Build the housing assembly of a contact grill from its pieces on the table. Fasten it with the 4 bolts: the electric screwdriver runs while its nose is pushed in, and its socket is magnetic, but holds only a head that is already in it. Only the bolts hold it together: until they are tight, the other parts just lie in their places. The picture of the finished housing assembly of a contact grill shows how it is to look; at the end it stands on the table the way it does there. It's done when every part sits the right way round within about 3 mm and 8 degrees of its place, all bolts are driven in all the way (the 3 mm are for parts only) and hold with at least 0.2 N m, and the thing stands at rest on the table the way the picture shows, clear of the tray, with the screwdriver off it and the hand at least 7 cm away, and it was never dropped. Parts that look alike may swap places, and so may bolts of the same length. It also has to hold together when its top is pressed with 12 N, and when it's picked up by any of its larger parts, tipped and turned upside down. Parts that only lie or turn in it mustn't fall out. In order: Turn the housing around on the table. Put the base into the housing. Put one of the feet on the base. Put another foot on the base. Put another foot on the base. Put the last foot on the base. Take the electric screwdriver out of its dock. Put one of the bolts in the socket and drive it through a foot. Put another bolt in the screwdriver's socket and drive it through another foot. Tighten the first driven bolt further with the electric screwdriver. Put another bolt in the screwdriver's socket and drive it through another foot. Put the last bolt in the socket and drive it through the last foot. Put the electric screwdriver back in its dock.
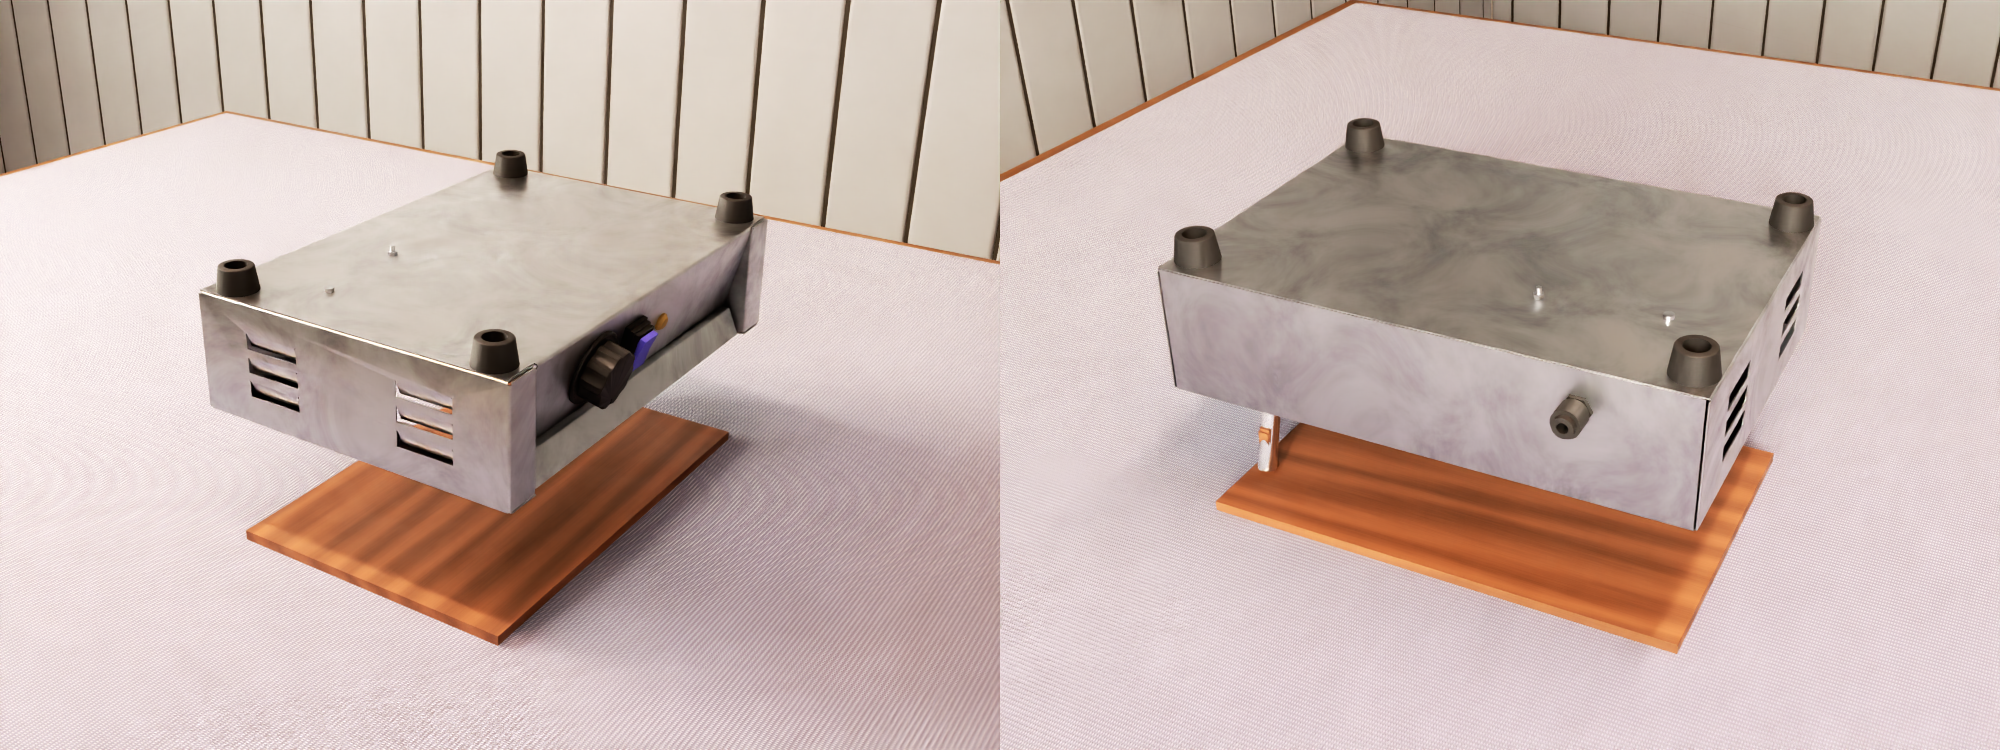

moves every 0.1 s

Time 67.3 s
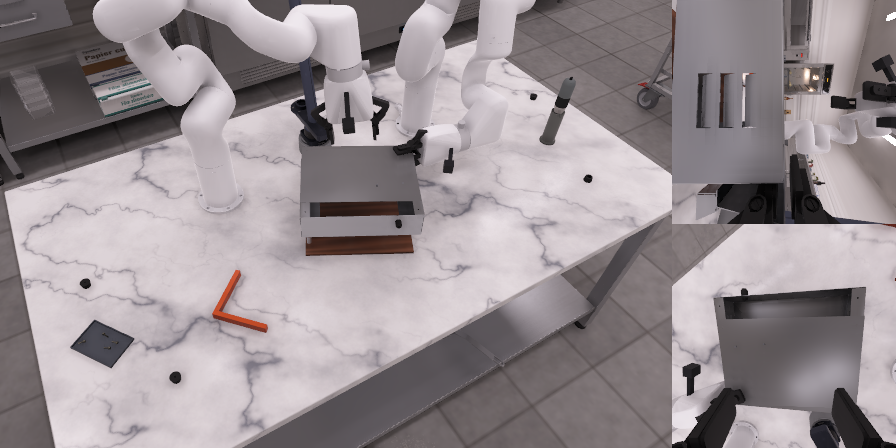C549 R509692482514599490401514500089e396626509 L540724507407499463501400501016e581627568

hold
hold
hold
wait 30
L500500501
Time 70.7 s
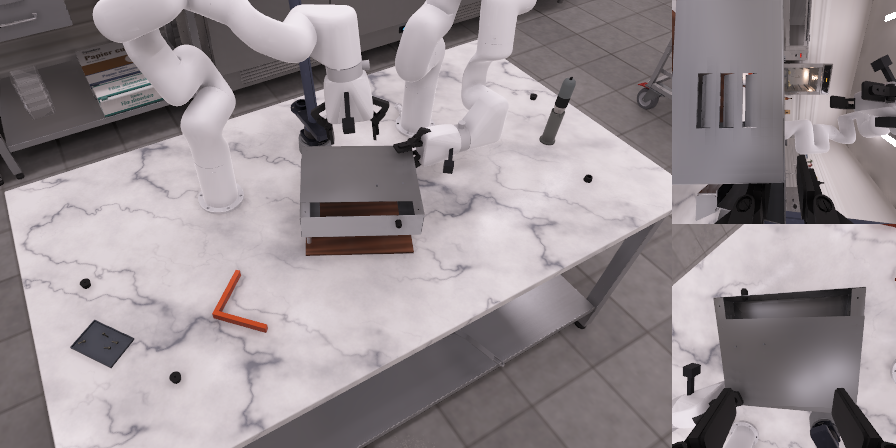C549 R509692482514599490401514500089e396626509 L540724507407498463501400501026e581627568

R500499499500498500500 L504500502
R501497499499495500500 L510500504
R502495497498491500500 L518499506
R502493496497488500500 L523499509
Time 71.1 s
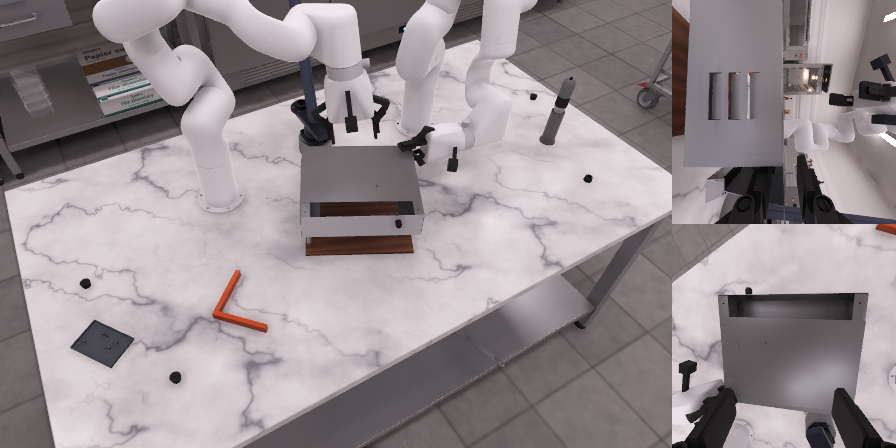C549 R510690481515598489401514492089e396626509 L544723509407498463501400501026e582627569

R503493493497485501500 L526501510
R505493493497483501500 L524502510
R507495491496483500500 L519501507
R509495490496482499500 L514500505
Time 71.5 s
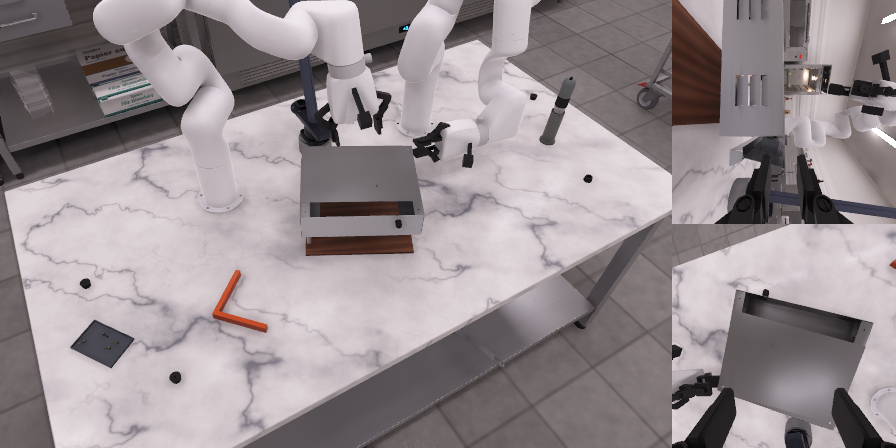C549 R512687478517598488406512468089e397625507 L554724513407499463501400501026e586628570

R509497490496482499500 L508500502500501498500
R509496490496482499500 L506500501500501496500
R510496490496482499500 L504500498500501492500
R510497489497482499500 L506500495500501488500
